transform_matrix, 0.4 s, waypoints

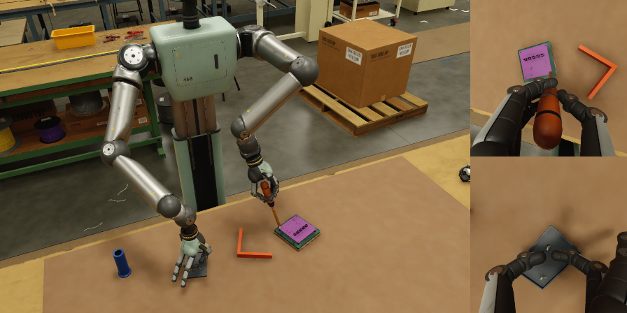R 569 -189 26, 13 7 -99, 53 -85 1, 7, tips 0 -13 129, 23 102 129, 0 11 131, -23 102 129. L 478 131 179, 30 24 -92, 8 -97 -22, 22, tips 0 22 144, 23 4 141, 0 -18 146, -23 -11 147. Base. Camera 1501 -323 1190, -77 25 -59, 34 94 -5
right matrix: 0.840 0.526 0.132 0.569 0.521 -0.850 0.071 -0.189 0.150 0.009 -0.989 0.026; gripper: 0.007; thumb: 0.000 -0.013 0.129; index: 0.023 0.102 0.129; middle: 0.000 0.011 0.131; ring: -0.023 0.102 0.129
left matrix: 0.949 0.083 0.303 0.478 0.009 -0.971 0.240 0.131 0.314 -0.225 -0.922 0.179; gripper: 0.022; thumb: 0.000 0.022 0.144; index: 0.023 0.004 0.141; middle: 0.000 -0.018 0.146; ring: -0.023 -0.011 0.147
base: 0.000 0.000 0.000

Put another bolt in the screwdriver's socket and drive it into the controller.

right matrix: 0.913 0.381 0.145 0.570 0.378 -0.925 0.048 -0.188 0.153 0.012 -0.988 0.012; ring: -0.023 0.102 0.130
left matrix: 0.949 0.083 0.303 0.478 0.009 -0.971 0.240 0.131 0.314 -0.225 -0.922 0.180; gripper: 0.007; thumb: 0.000 0.002 0.137; middle: 0.000 -0.003 0.140; ring: -0.023 0.005 0.139
base: 0.000 0.000 0.001
